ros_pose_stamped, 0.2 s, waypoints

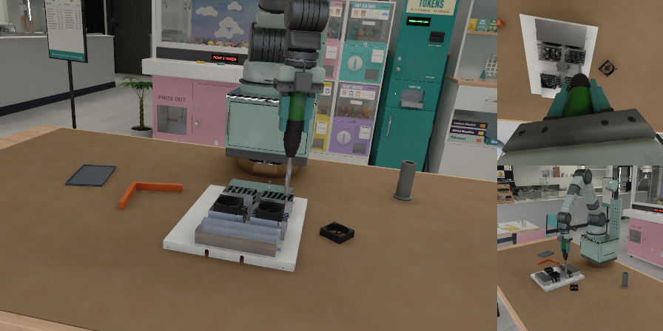R 376 93 234, 0 0 -100, -31 95 0, 37. Camera 1210 152 428, -93 -17 -33, -20 98 7
pose: {position: {x: 0.3756, y: 0.0927, z: 0.2343}, orientation: {x: 0.154, y: -0.988, z: 0.001, w: 0.000}}
gripper: {position: 0.0368}

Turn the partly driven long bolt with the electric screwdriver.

pose: {position: {x: 0.3756, y: 0.0927, z: 0.2353}, orientation: {x: 0.328, y: -0.945, z: 0.001, w: 0.000}}
gripper: {position: 0.0003}
